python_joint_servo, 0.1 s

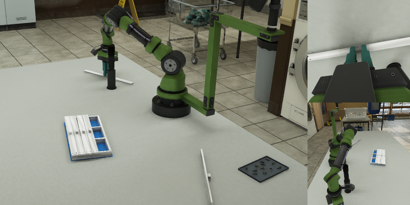R joints 50 55 -49 86 26 71 24, 78 -485 781, 0 0 -100, -44 90 0, 17. Camera 950 1445 1538, -47 -79 -40, -87 50 3
arm.servo_j([0.876, 0.968, -0.853, 1.494, 0.456, 1.239, 0.416])
arm.gripper.move(0.017)

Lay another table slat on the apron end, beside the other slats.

arm.servo_j([0.860, 0.928, -0.871, 1.507, 0.420, 1.268, 0.416])
arm.gripper.move(0.000)
